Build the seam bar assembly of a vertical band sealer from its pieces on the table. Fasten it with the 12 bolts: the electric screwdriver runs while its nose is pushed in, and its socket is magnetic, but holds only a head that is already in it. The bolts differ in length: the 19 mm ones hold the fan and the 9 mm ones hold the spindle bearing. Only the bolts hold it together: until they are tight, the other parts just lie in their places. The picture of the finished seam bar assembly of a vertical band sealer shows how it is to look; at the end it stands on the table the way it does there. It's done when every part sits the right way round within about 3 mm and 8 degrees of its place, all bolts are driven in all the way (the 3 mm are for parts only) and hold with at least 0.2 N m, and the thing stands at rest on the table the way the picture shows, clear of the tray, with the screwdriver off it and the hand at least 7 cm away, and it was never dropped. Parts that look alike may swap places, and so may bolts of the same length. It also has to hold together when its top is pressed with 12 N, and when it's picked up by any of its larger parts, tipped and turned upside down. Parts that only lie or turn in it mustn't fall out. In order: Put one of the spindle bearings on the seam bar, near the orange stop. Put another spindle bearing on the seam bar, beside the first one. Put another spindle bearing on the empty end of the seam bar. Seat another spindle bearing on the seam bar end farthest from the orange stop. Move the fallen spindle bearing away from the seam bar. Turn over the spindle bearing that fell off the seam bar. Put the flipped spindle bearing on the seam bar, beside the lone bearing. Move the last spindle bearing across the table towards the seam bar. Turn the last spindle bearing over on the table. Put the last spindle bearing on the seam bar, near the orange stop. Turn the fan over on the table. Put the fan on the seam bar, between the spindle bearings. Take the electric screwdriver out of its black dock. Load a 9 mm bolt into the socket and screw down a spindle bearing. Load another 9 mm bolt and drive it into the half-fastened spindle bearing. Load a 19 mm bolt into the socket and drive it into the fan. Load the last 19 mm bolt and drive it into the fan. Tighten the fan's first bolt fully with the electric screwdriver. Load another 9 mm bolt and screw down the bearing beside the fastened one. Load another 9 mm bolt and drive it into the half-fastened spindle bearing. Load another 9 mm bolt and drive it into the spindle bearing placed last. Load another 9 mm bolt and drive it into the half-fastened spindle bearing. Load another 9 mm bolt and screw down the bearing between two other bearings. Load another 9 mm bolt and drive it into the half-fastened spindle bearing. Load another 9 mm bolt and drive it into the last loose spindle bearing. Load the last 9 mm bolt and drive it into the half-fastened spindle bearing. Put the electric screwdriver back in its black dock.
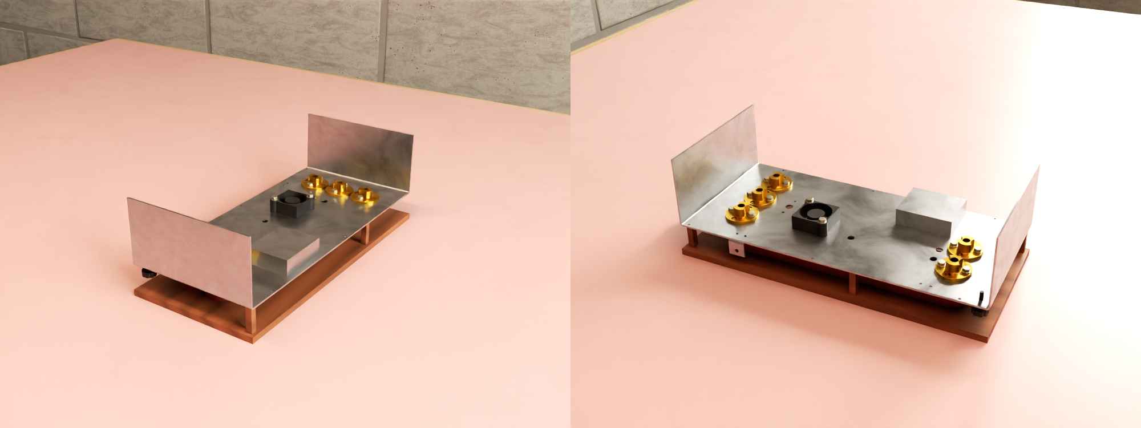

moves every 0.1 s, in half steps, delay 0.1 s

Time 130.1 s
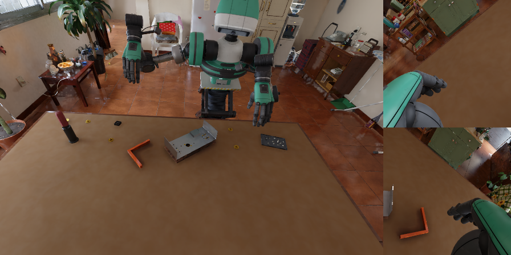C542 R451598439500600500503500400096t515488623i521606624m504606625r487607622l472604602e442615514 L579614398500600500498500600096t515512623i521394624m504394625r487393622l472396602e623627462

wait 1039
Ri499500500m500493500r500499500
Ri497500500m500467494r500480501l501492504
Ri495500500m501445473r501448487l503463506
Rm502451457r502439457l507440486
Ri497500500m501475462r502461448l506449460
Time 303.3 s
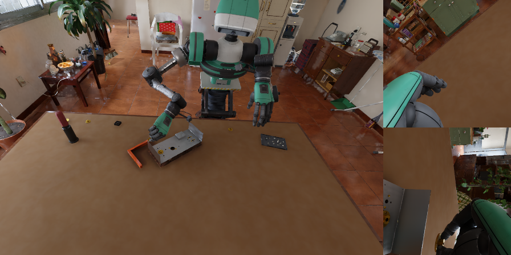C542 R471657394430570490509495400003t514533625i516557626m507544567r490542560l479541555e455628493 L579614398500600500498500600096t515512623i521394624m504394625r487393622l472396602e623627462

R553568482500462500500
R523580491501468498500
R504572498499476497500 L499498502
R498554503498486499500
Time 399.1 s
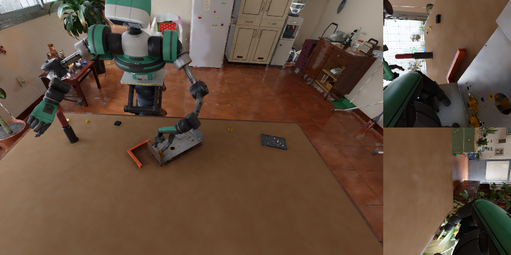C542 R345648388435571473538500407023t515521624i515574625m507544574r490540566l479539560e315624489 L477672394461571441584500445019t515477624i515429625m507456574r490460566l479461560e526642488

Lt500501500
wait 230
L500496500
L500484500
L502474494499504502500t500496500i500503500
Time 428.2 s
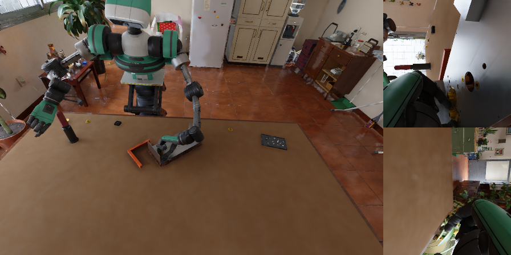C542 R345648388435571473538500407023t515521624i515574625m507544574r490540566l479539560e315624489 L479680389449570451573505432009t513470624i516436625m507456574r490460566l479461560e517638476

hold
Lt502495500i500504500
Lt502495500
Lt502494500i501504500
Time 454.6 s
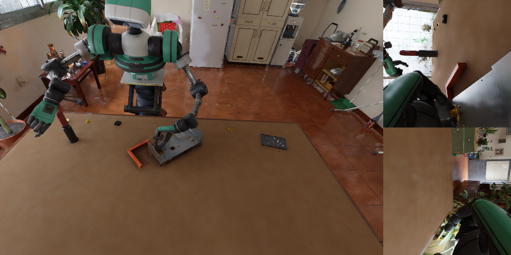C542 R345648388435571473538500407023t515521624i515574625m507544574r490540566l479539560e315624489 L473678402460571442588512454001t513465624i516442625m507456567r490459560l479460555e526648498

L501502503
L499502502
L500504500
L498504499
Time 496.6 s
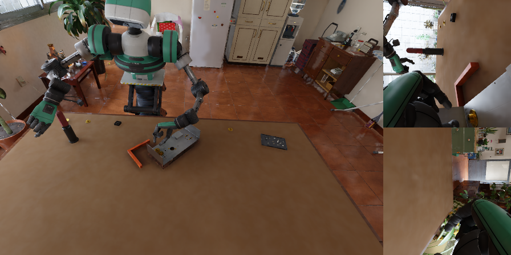C542 R345648388435571473538500407023t515521624i515574625m507544574r490540566l479539559e315624489 L474671402461570441589513456009t515471624i515436626m506456574r490460566l479461560e528647498

L558464531500468500500
L569468536500460500500
L570470539500460500500
L567472540501460498500
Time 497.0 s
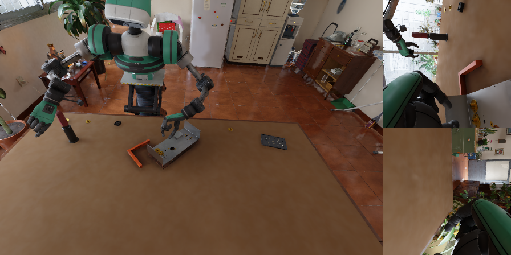C542 R345648388435571473538500407023t515521624i515574625m507544574r490540566l479539559e315624489 L486663409477571434597512479009t515471624i515436626m506456574r490460566l479461560e536644511

L567476540501460498500
L568480538501460498500
L571484538501460498500
L572488536501460498500
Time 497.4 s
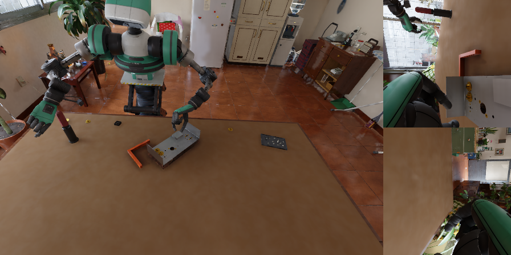C542 R345648388435571473538500407023t515521624i515574625m507544574r490540566l479539559e315624489 L501658416496572430599512507009t515471624i515436626m506456574r490460566l479461560e542639528

L574492537501460498500
L576498538501460498500
L576500538501458498500
L576502538502458497500
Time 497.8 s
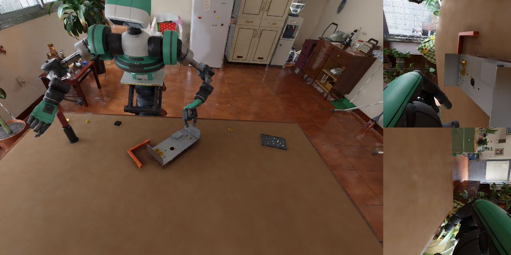C542 R345648388435571473538500407023t515521624i515574625m507544574r490540566l479539559e315624489 L517657424516572433594511534009t515471624i515436626m506456574r490460566l479461560e540639542

L576500538502458497500
L577502536501460498500
L578502535501458498500
L575506535501458498500
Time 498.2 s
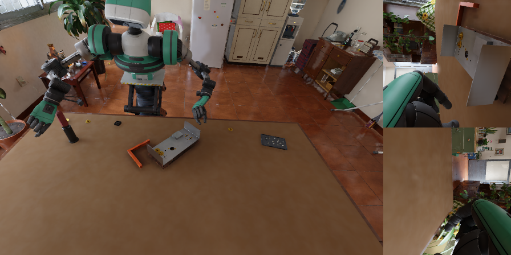C542 R345648388435571473538500407023t515521624i515574625m507544574r490540566l479539559e315624489 L533657432535572440581510559009t515471624i515436626m506456574r490460566l479461560e533641553

L573508534501458498500
L573512534501460498500
L571516535502460497500
L569522534502460497500
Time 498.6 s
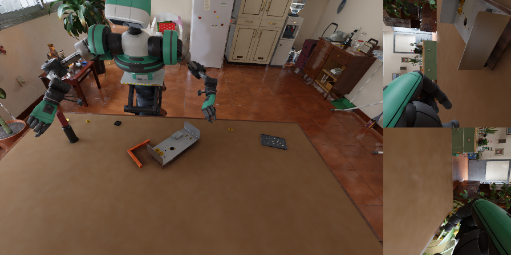C542 R345648388435571473538500407023t515521624i515574625m507544574r490540566l479539559e315624489 L548659440551572453561508579009t515471624i515436626m506456574r490460566l479461560e526643559

L567528530501458498500
L567534530501458498500
L565538529501458498500
L565544529501460498500
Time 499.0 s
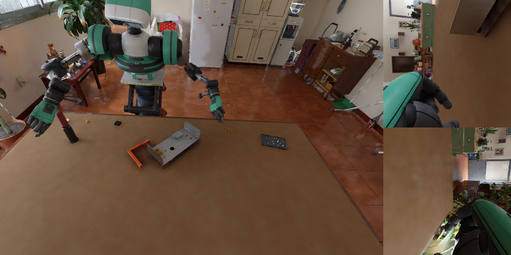C542 R345648388435571473538500407023t515521624i515574625m507544574r490540566l479539559e315624489 L562665447562572470536507593009t515471624i515436626m506456574r490460566l479461560e518648561

L564548526501460498500
L563550525502460497500
L559548523502462497500
L542546516501472498500
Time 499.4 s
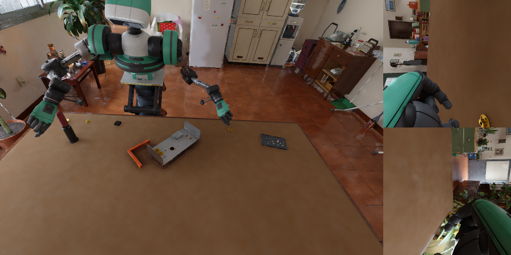C542 R345648388435571473538500407023t515521624i515574625m507544574r490540566l479539559e315624489 L576674453569572489509506599009t515471624i515436626m506456574r490460566l479461560e511655557

L523542508500484500500
L508530503
hold
hold
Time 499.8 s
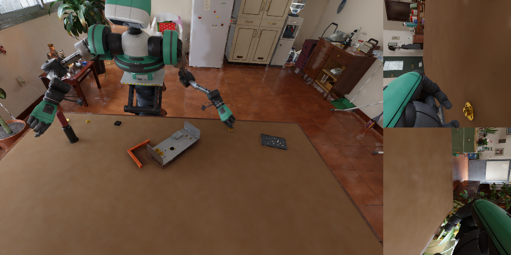C542 R345648388435571473538500407023t515521624i515574625m507544574r490540566l479539559e315624489 L580681455570572497499506600009t515471624i515436626m506456574r490460566l479461560e506658553

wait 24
L500502500
L500512500
L499520502501500498500
L499520502
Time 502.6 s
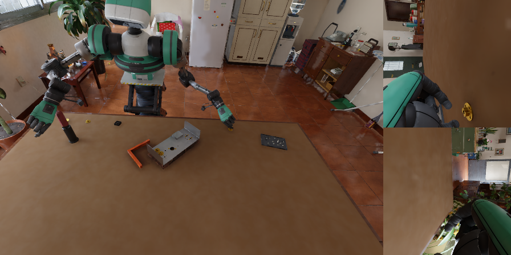C542 R345648388435571473538500407023t515521624i515574625m507544574r490540566l479539559e315624489 L580681455570572496499506600009t515471624i515436626m506456574r490460566l479461560e506658553

L498516499
L498516499
L498514499e488506497
L499512502
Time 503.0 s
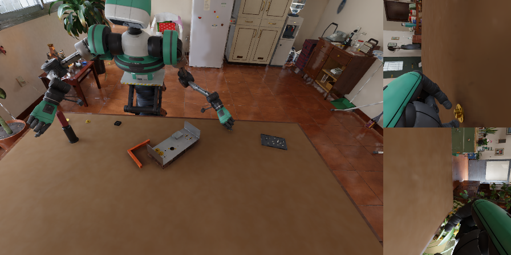C542 R345648388435571473538500407023t515521624i515574625m507544574r490540566l479539559e315624489 L580686455570571497499505600009t515471624i515436626m506456574r490460566l479461560e505659552

L500508500
L500506500
hold
L502506501t502500500
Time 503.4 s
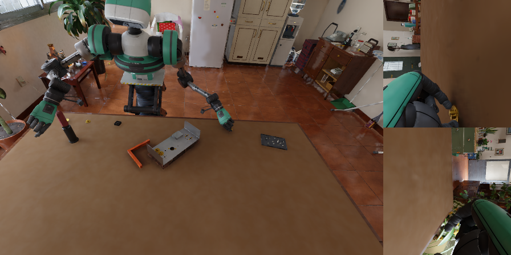C542 R345648388435571473538500407023t515521624i515574625m507544574r490540566l479539559e315624489 L580687455570571497499505600010t514471624i515436626m506456574r490460566l479461560e503660552

Lt502498500i500502500
Lt502495500i501506500
Li501506500
Lt502495500i501508499
L503506499500500500500t502494500i501508499
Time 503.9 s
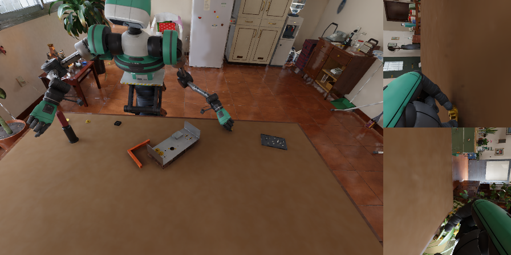C542 R344648388435571473538500407023t515521624i515574625m507544574r490540566l479539559e315624489 L580688455571571497499505600006t513469624i515439626m506456574r490460566l479461560e503660552

Lt502498500i501505500
Lt502494498i501507498l500500499
L503506502t503489496i502511495m500500497r500500497l500500498
Lt503485495i503514494l501500497
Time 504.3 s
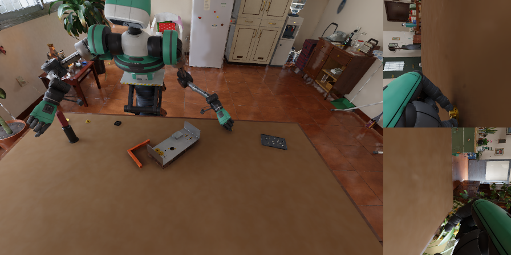C542 R344648388435571473538500407023t515521624i515574625m507544574r490540566l479539559e315624489 L580688455571570497499506600003t513467625i516442627m506456574r490460566l479461560e503660552

Lt503486496m501500497r500500497
Li502514495m501500497r500500497l501499497
Lm500500497
Lm500500497r500500497l500500498
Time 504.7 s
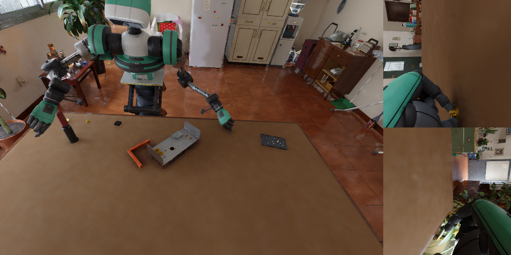C542 R345648388435571473538500407023t515521624i515574625m507544574r490540566l479539559e315624489 L580688455571570496499506600002t514466624i516442626m507456570r490460562l480461556e503660552

Lm500500497r500499497l500500498
Lm500500497l500500498
Lm500500497r500499498l500499498
Lm500500497r500499498
Lm500499498l500499499
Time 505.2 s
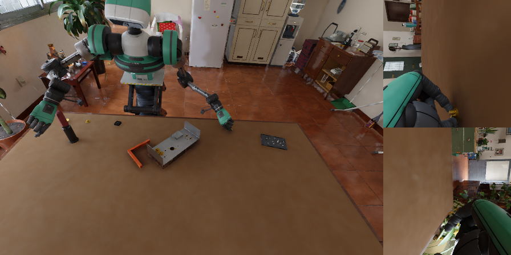C542 R345648388435571473538500407023t515521624i515574625m507544574r490540566l479539559e315624489 L580688455571570496499506600002t513466624i516442626m507456565r490459558l479460553e503660552

Lm500499498r500499499
Lr499499499l500499499
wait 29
L501504503t502489497i502512496
L501500503t502491497i501510497
L499488502t502492498i501509497
L497466501500498500500t502494498i501508497m500500501
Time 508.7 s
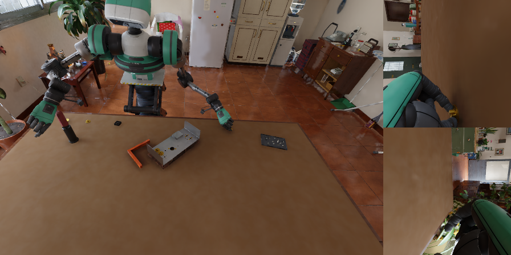C542 R345648388435571473538500407023t515521624i515574625m507544574r490540566l479539559e315624489 L580687455571571497499505600002t514466624i516442626m507455563r490457556l478458551e503660552

L498438499500496500500i501508498m500500502r500500501l500500501
L498414499500490500500i501507498m500501502r500500502
L495400497500484500500t501494499i501506499m500501502l500501502
L484398492500478500500i501506498m500501502r500501502
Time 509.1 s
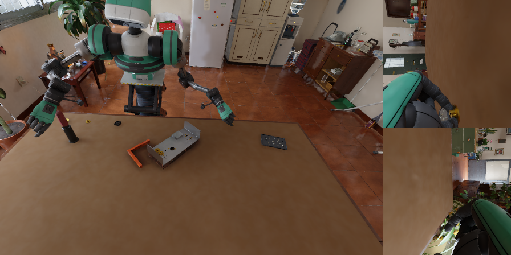C542 R345648388435571473538500407023t515521624i515574625m507544574r490540566l479539559e315624489 L580674455571571500495506600003t514467624i516442626m507456565r490458557l478459552e505659551

L466410480500476500500
L440434467500476500500m500500502l501500501
L419460459500478500500r500500501
L409482452502478501500t500495498
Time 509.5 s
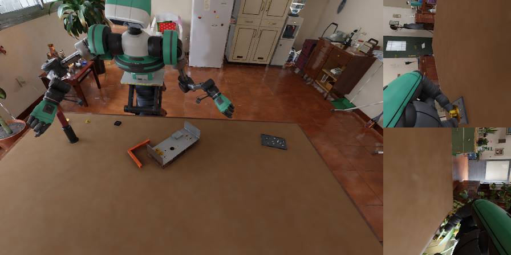C542 R345648388435571473538500407023t515521624i515574625m507544574r490540566l479539559e315624489 L571659451570571511479506598003t514467625i516442626m507456567r490459559l479459554e506663540

L406492450502480501500l500500501e486512438
L406498447500480500500e500504442
L406498447500482500500i501505499
L406500447500482500500
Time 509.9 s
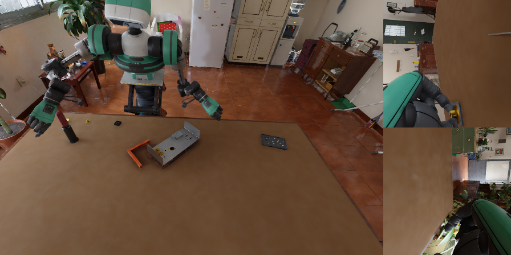C542 R345648388435571473538500407023t515521624i515574625m507544574r490540566l479539559e315624489 L552657441568571520466506594003t514467624i516443626m507456567r490458560l478459554e503665528

L403500448502482501500t501495499e488498425
L402500449502482501500e492492422
L405498451500480500500r500500501
L405504451499480502500
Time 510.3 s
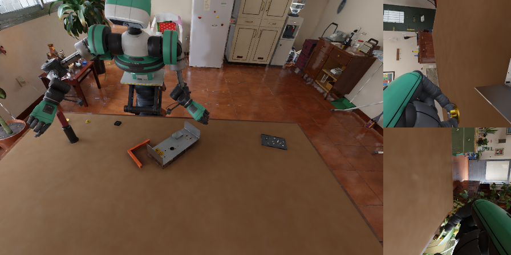C542 R345648388435571473538500407023t515521624i515574625m507544574r490540566l479539559e315624489 L533657431565571529454505589003t514467624i516442626m507456567r490458560l478459554e501665513

L414518455500480500500
L436550467502480501500m500500501
L463572480501482503500
L485574490499486502500
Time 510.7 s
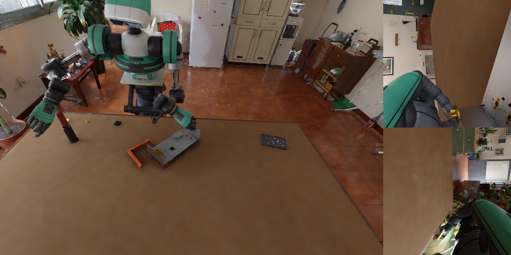C542 R344648388435571473538500407023t515521624i515574625m507544574r490540566l479539559e315624489 L517663423559571539442505581003t514467624i516442626m507456568r490458561l478459555e491663500

L497562498500490500500
L500544500
L500528500
L498516499
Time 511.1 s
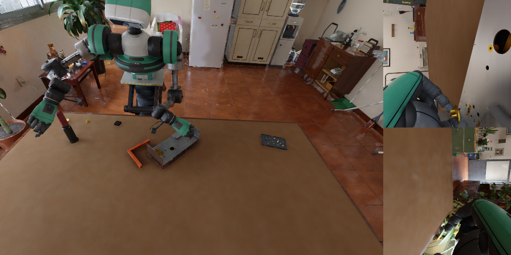C542 R345648388435571473538500407023t515521624i515574625m507544574r490540566l479539559e315624489 L516675423557571542437505577003t514467624i516442626m507456568r490458561l478459555e487664501

L499510502
L500504500
L500504500
hold
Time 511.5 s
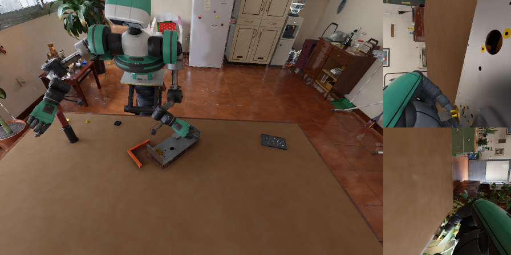C542 R345648388435571473538500407023t515521624i515574625m507544574r490540566l479539559e315624489 L516676422557571542437505577003t514467624i516442626m507456568r490458561l478459555e487664502

L500504500
hold
hold
hold
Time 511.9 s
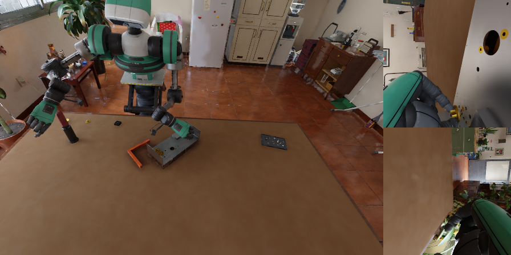C542 R345648388435571473538500407023t515521624i515574625m507544574r490540566l479539559e315624489 L516677422557571542437505577003t514467624i516442626m507456568r490458561l478459555e487664502

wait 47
Li500506498
hold
hold
hold
hold
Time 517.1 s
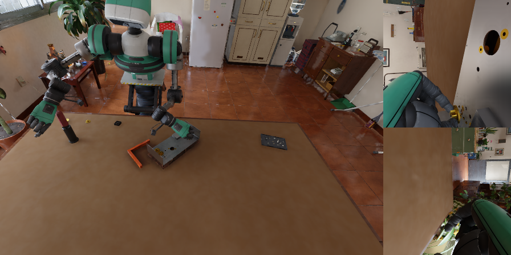C542 R345648388435571473538500407023t515521624i515574625m507544574r490540566l479539559e315624489 L516677422557571542437505577003t514467624i516443626m507456568r490458561l478459555e487664502

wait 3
L499500502497500498500
L499502502493502496500
L500504500494502494500
L501504498
L501506498
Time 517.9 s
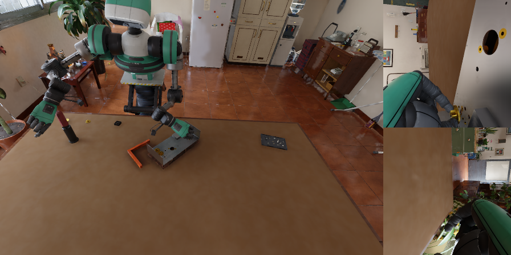C542 R345648388435571473538500407023t515521624i515574625m507544574r490540566l479539559e315624489 L516678422559571539438509578003t514467624i516443626m507456568r490458561l478459555e488665504

hold
L502504501
L502504501
hold
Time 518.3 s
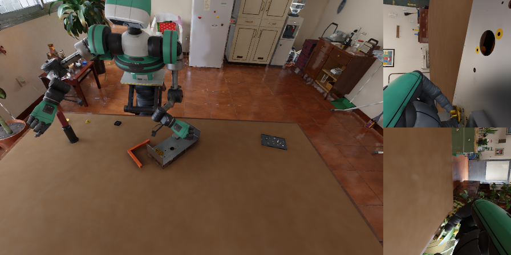C542 R345648388435571473538500407023t515521624i515574625m507544574r490540566l479539559e315624489 L516679422559570539438509578003t514467624i516443626m507456568r490458561l478459555e488665504

L499502502
hold
L497500501
L497500498
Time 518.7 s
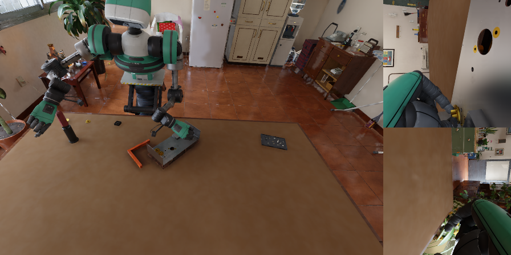C542 R345648388435571473538500407023t515521624i515574625m507544574r490540566l479539559e315624489 L516679422559570539438509578000t514465624i516445625m507456568r490458561l479459555e488665504

Lt501498500
L501502498
hold
Lt501498500i500501500
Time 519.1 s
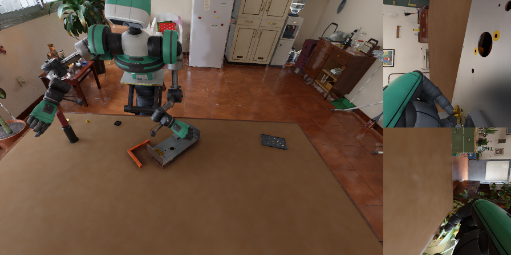C542 R344648388435571473538500407023t515521624i515574625m507544574r490540566l478539559e315624489 L515679422559570539438509578000t514463623i517448624m507456568r490459561l478459555e487665503

hold
L505510503i500501500
hold
Li500501500
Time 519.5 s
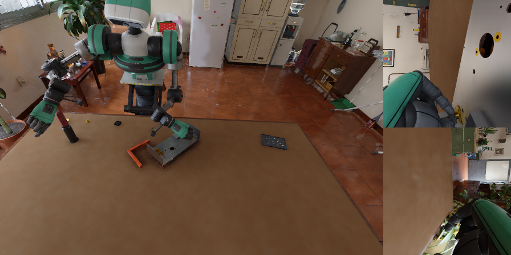C542 R344648388435571473538500407023t515521624i515574625m507544574r490540566l478539559e315624489 L515678422559570539438509578000t515461623i517448625m507456568r490459561l478459555e487665503

L504506501i500501500
hold
Lt500498500
Lt501498500
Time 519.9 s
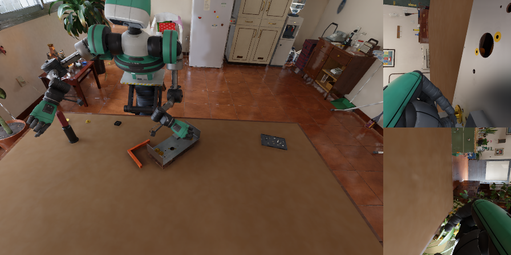C542 R344648388435571473538500407023t515521624i515574625m507544574r490540566l478539559e315624489 L515678422560570539438509578000t515461623i517449625m507456568r490459561l478459555e487665503

Li500502500
hold
L506510502
Lt500498500i500503499
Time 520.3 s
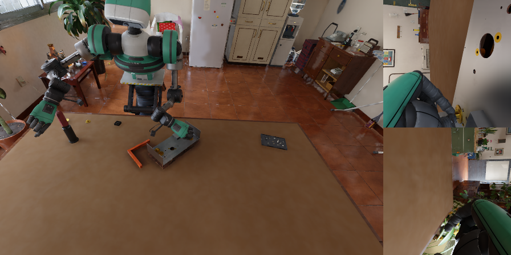C542 R344648388435571473538500407023t515521624i515574625m507544574r490540566l478539559e315624489 L515678422559570539438509578000t515460623i517449625m507456568r490459561l478459555e487665503

hold
hold
hold
hold
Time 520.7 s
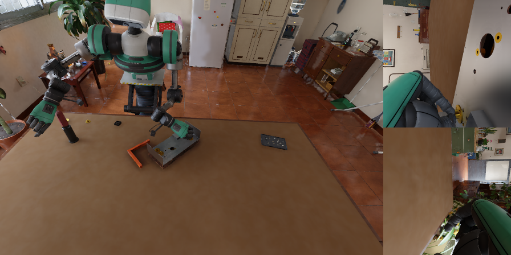C542 R344648388435571473538500407023t515521624i515574625m507544574r490540566l478539559e315624489 L515678422560570539438510578000t514460624i517449625m507456569r490459561l478459555e487664503

hold
hold
hold
hold
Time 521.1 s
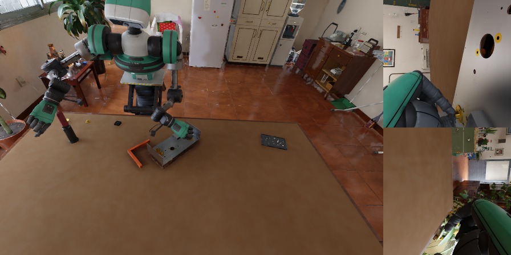C542 R344648388435571473538500407023t515521624i515574626m507544574r490540566l478539560e315624489 L515678422560570539438510578000t514460624i517449625m507456569r490459561l478459555e487664503

hold
hold
Lt502497499i501504498
L506502502t503487495i503514494
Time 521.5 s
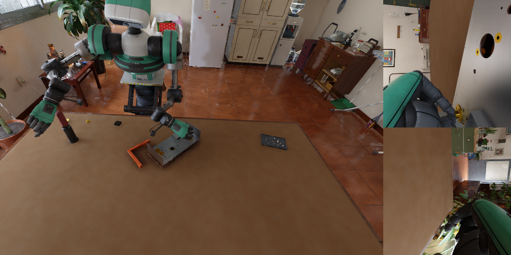C542 R344648388435571473538500407023t515521624i515574625m507544574r490540566l478539560e315624489 L515678422560570539438510578000t514460624i517449625m507456569r490459561l478459555e487664503

L506486502t504479491i505522489m500500499r500500499
L502480501502500504500t503484493i502518491m499500500r500501500
L498480499504500505500t503497500i499506497m499500503r500501503l501501502
L498484499506500506500t505513504i498487502m500500505r500501505l500501504
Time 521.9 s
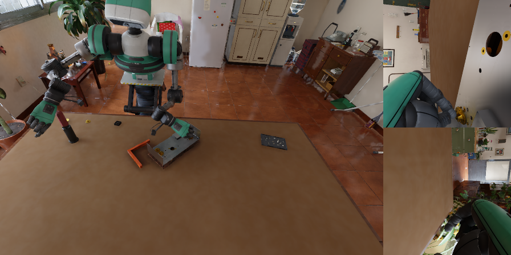C542 R345648388435571473538500407023t515521624i515574625m507544574r490540566l479539559e315624489 L516676422559571540438508578000t511452620i518455623m507456568r490459560l478459555e488664503

L500486500507500504500t505515504i498484503m500500505r500500505l500501504
L501488498507500504500
L501488498506500506500t503513501i498488501r500500501
L500490500504500505500t500514500i499487500
